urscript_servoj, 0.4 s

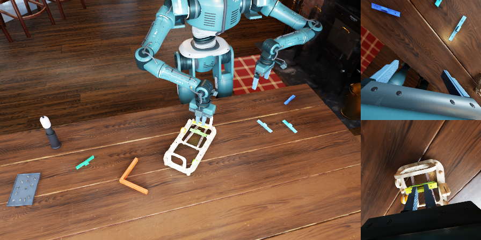R joints 64 40 -80 89 71 -83 -88, 484 -205 89, -1 0 -100, 69 72 0, 17. L joints 63 49 -79 126 71 -92 106, 342 167 152, 0 0 -100, 53 -85 0, 110. Torso joints 434. Base. Camera 1345 -575 1074, -66 21 -72, 27 96 2
servoj([1.1197, 0.7053, -1.4047, 1.5613, 1.2345, -1.4408, -1.5316]) # right
rq_move(216) # right
servoj([1.1001, 0.8628, -1.3724, 2.2021, 1.2323, -1.6114, 1.8570]) # left
rq_move(0) # left
set_torso([0.434])
set_base([0.000, 0.000, 0.0000])

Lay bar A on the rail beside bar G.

servoj([1.0784, 0.6838, -1.4187, 1.5134, 1.2019, -1.3893, -1.5468]) # right
rq_move(255) # right
